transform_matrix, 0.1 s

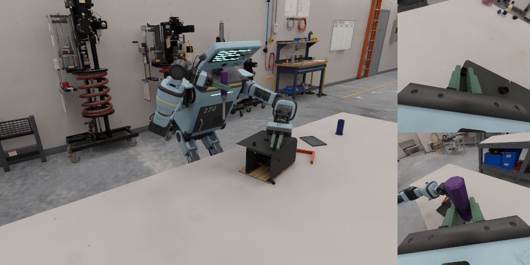R 558 -281 443, 54 76 -38, 82 -58 0, 27. L 682 -99 168, 40 -71 -58, -87 -49 1, 16. Base. Camera 1352 -924 624, -79 50 -35, 54 84 -4
right matrix: 0.217 0.816 0.535 0.558 0.308 -0.578 0.756 -0.281 0.926 0.001 -0.376 0.443; gripper: 0.027
left matrix: 0.291 -0.869 0.400 0.682 -0.497 -0.494 -0.713 -0.099 0.817 0.009 -0.576 0.168; gripper: 0.016
base: 0.000 0.000 0.000

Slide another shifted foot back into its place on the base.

right matrix: 0.217 0.816 0.536 0.558 0.307 -0.578 0.756 -0.281 0.927 0.000 -0.376 0.443; gripper: 0.000
left matrix: 0.290 -0.869 0.400 0.682 -0.497 -0.495 -0.713 -0.100 0.818 0.008 -0.575 0.168; gripper: 0.013
